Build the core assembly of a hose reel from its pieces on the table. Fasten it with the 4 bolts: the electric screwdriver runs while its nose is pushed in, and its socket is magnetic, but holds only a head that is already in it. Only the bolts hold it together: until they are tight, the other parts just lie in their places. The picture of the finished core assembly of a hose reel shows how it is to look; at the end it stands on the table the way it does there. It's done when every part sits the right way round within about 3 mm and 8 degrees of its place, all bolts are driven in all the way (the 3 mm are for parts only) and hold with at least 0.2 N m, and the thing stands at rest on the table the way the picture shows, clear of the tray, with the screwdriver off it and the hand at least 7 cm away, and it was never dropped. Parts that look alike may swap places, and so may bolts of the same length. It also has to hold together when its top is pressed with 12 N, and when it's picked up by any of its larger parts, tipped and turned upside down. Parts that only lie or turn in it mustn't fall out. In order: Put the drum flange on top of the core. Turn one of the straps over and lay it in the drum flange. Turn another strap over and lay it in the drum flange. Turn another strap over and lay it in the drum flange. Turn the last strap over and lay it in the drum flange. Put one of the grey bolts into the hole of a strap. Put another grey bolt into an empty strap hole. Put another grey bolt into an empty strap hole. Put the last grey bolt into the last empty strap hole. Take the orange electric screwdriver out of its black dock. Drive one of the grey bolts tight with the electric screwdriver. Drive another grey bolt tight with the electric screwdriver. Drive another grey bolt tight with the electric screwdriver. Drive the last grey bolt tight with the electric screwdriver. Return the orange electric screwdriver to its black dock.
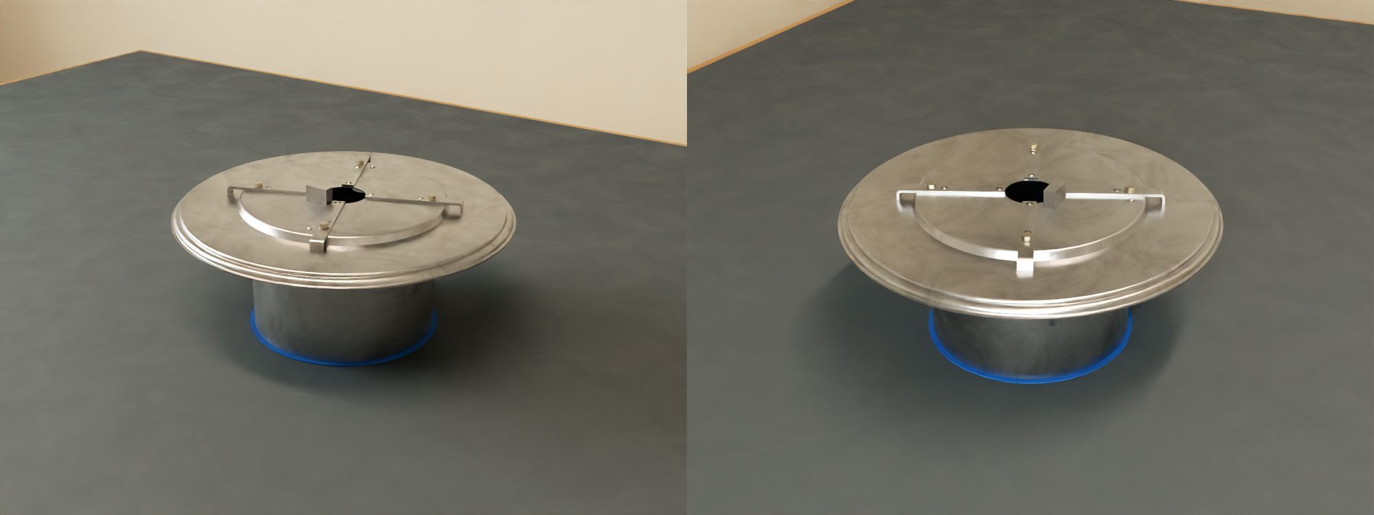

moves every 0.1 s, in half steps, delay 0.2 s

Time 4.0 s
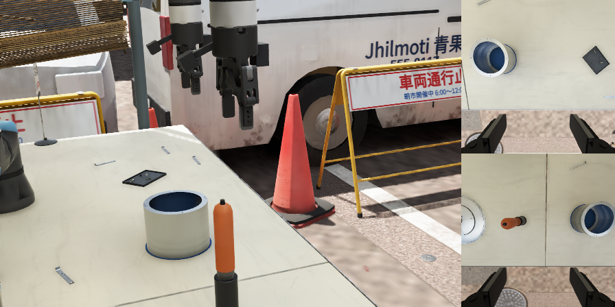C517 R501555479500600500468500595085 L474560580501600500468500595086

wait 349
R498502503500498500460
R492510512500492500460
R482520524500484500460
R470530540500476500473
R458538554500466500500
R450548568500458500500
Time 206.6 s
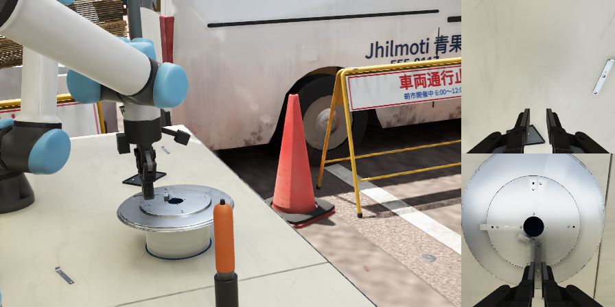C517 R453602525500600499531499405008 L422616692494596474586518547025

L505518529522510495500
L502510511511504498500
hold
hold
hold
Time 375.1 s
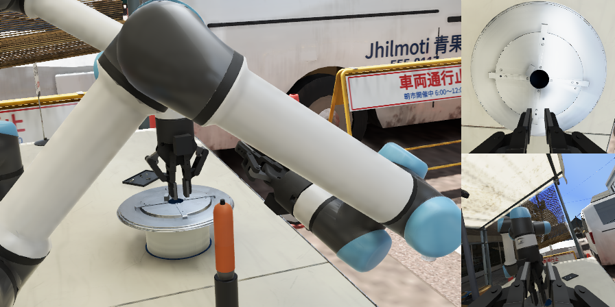C517 R506571494440464572568524569023 L470600521501600500590499543019

L480492565500436500500
L479494567500436500500
L480500565502438501500
L480504565502438501500
L480506565502438501500
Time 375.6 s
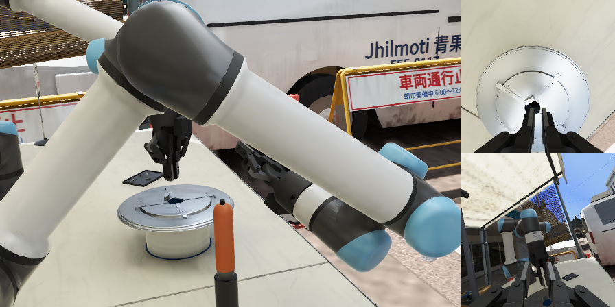C517 R506571494441464572568524569023 L464596538501600499553500585010

L477506566502438501500
L476504563502440501500
L480502558502442501500
L480502558502442501500
L478506560502438501500
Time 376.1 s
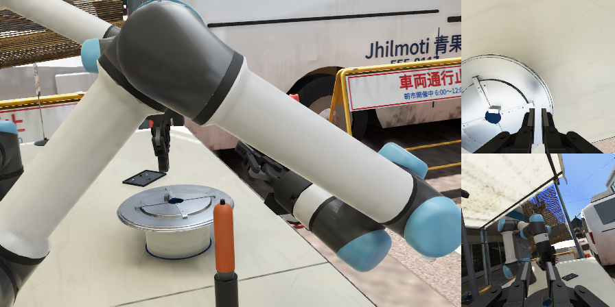C517 R506571494441464572568524569023 L458597556501600499496501600010

L479506563500438500500
L480506568502438501500
L483508567502438501500
L482512565502438501500
L479516563502438501500
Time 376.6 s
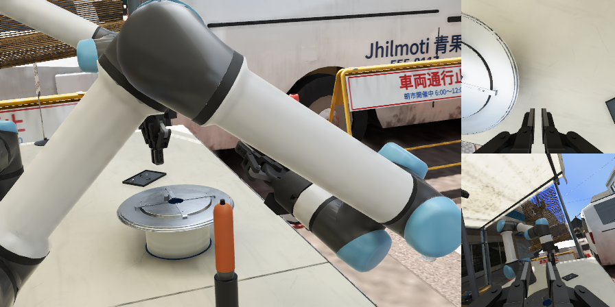C517 R506571494441464572568524569023 L452599573501600500441501580010

L480518561502438501500
L481518559502438501500
L483516560502438501500
L485516561503438499500
L484518559503442499500
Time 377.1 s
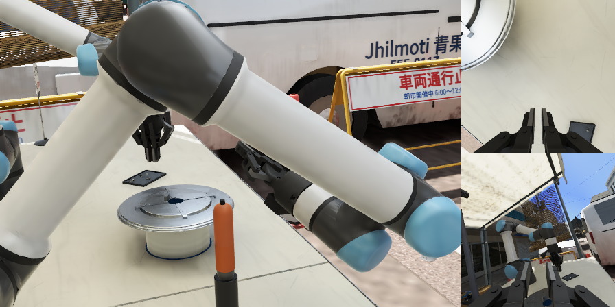C517 R506571494441464572568524569023 L446603591500600500405500532010

L481518556500442500500
L480516561500438500500
L479516563502438501500
L479518563502438501500
L481522559502438501500
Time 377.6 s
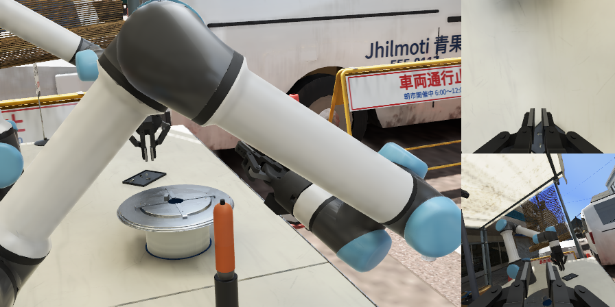C517 R506571494441464572568524569023 L441608607501600499403501474010

L482524558502438501500
L482528558502438501500
L484532559503438499500
L484534554503442499500
L484536547502446501500
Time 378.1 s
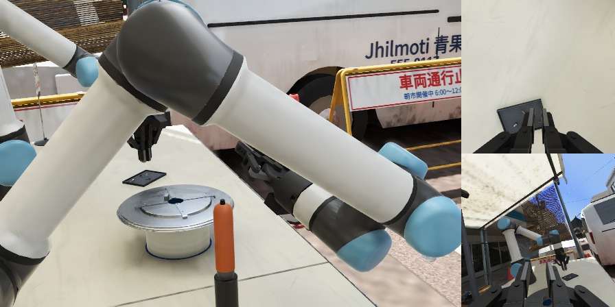C517 R506571494440464572568524569023 L436614624500600500435500424010

L487538539502456501500
L490540531502468501500
L494534520501480498500
L500524507
L502512501
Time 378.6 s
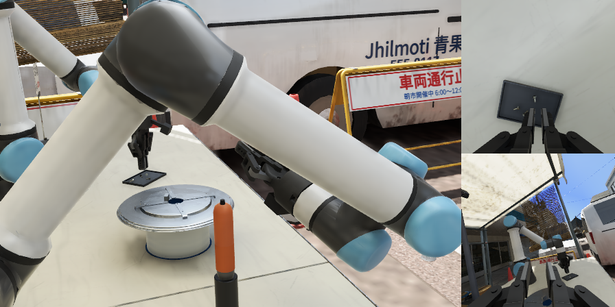C517 R506571494440464572568524569023 L432624636500600500477500403010

L500504500502500501500
hold
hold
hold
hold
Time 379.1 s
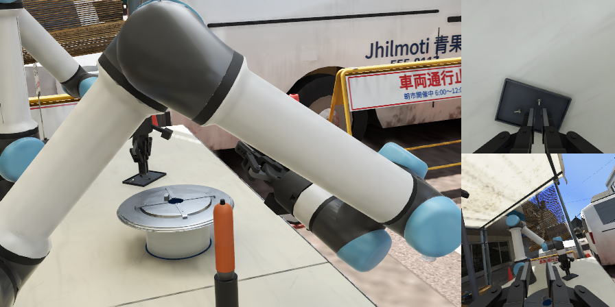C517 R506571494440464572568524569023 L432628637500600501480501402010

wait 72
L500504500500498500500
L500508500500496500500
L498510499500494500500
L501512498500494500500
L501512498500496500500
L501510498
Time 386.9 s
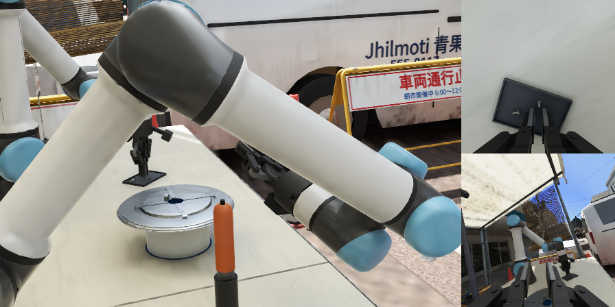C517 R506571494440464572568524569023 L432629637500600501484501401010

L501508498
L501506498
L500504500
L500504500
L500504500
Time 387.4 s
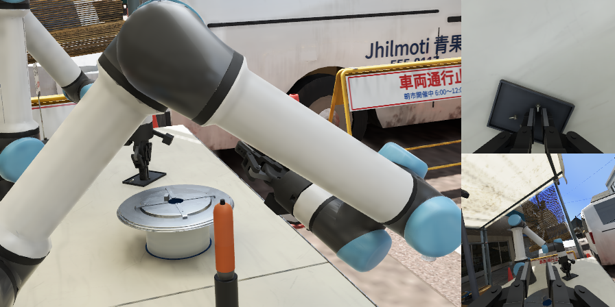C517 R506571494440464572568524569023 L432632637500600501485501401010

L500504500
L500500500
hold
hold
hold
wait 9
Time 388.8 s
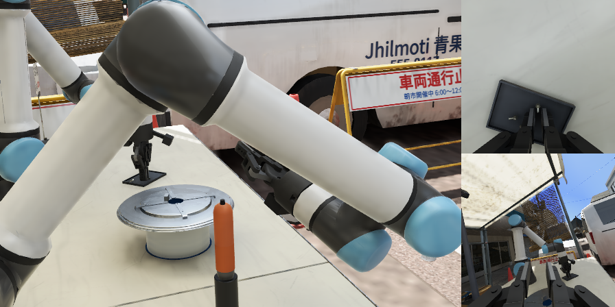C517 R506571494440464572568524569023 L432632637500600501485501401010

hold
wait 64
L498500499500496500500
L498500499500494500500
hold
hold
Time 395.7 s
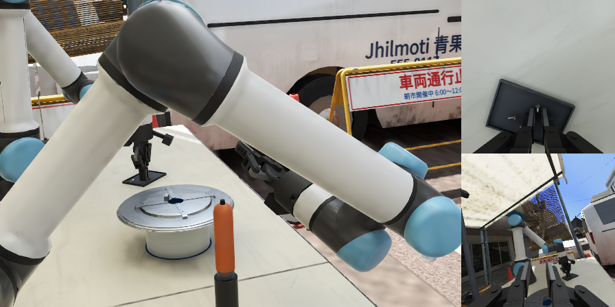C517 R506571494440464572568524569023 L432632637500600501486501401010

L500500500500500500490
hold
hold
hold
hold
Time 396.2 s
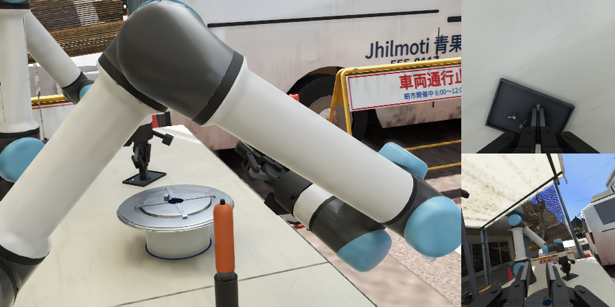C517 R506571494440464572568524569023 L432632637500600501487501401002

hold
hold
hold
hold
hold
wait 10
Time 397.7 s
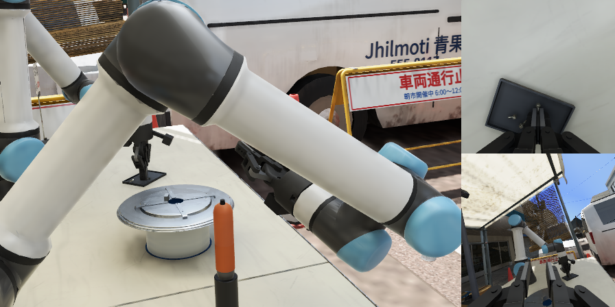C517 R506571494440464572568524569023 L432632637500600501487501401002

hold
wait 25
R500500500500500500491
R499502509502498494500 L500494500
R498506518505496484500 L501484498497502501500
R495510535509492470500 L511472486492508502500
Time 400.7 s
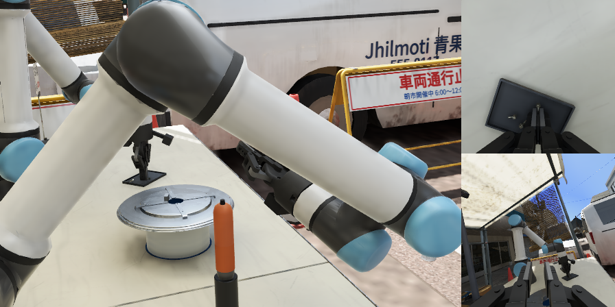C517 R506571495440464572568524569014 L432632637500600501487501401002

R491516551514488456500 L523466472485516505500
R490518565516486449500 L538468455475526506500
R491522570519484444500 L552470441467534507500
R491526570522482443500 L561472430457538508500
R490528572524482444500 L566474423451540507500
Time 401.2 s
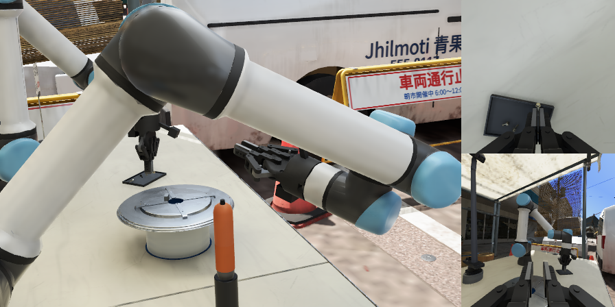C517 R504575507423481561563490577014 L438624629496599488472487405002

R489526573524482444500 L569474421447540504500
R490522572525482445500 L568474423446538503500
R490520572527482446500 L569476425443536504500
R490520572527480446500 L567480429442532501500
R490520575530478446500 L567480429439528499500
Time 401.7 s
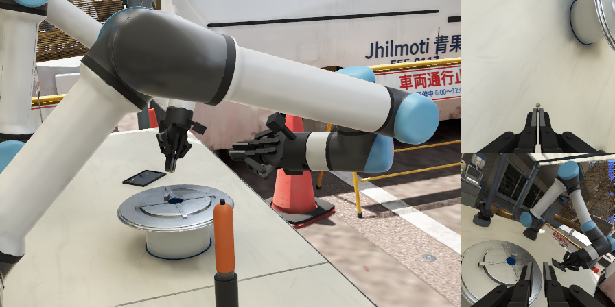C517 R501582527411513544530445578014 L457617608479585451442449436002

R492522576533478445500 L570480428437524498500
R495522575533478445500 L567478429437520498500
R496520573533478448500 L563476431437514498500
R497520572532476449500 L564476434439508499500
R496518569532476449500 L560478436443502500500
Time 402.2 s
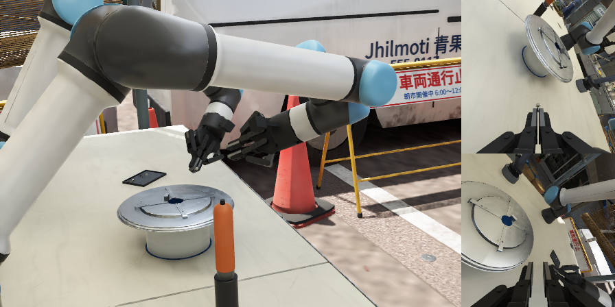C517 R499588547417545533480421558014 L475611589465550421430429486002

R493520571534478450500 L546484451455500500500
R491522570532480457500 L527490469469498500500
R486526560526484467500 L511496486483496501500
R481526545519488474500 L503500495493498500500
R481522526511494483500
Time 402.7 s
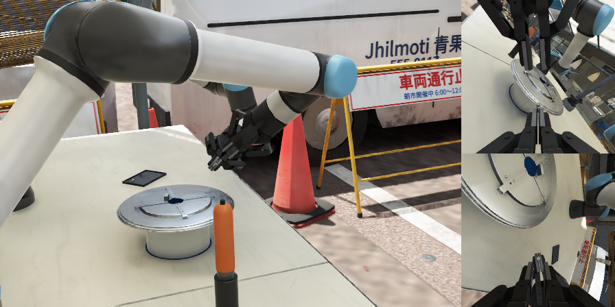C517 R497594566434567533437426524014 L486606576463518409429431515002

R485516512
R493510503 L500500500
hold
hold
hold
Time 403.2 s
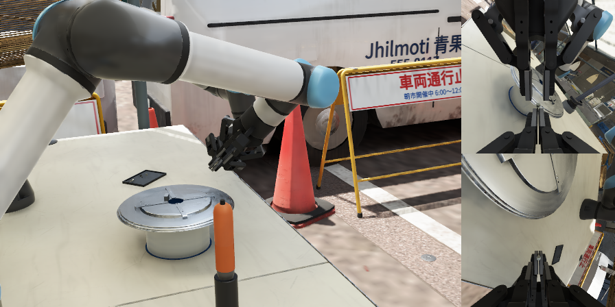C517 R493598571439571535430431516014 L487606576464516408429431516002

R500500500
hold
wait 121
R497502501
R494504501
R492506502
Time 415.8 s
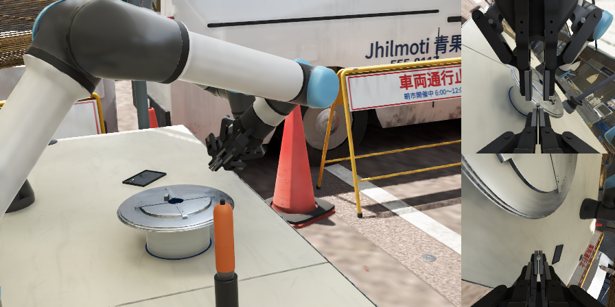C517 R493598571439571535430431517014 L487606576464516408429431516002

R492510502
R491512504
R490510505
R492508505
hold
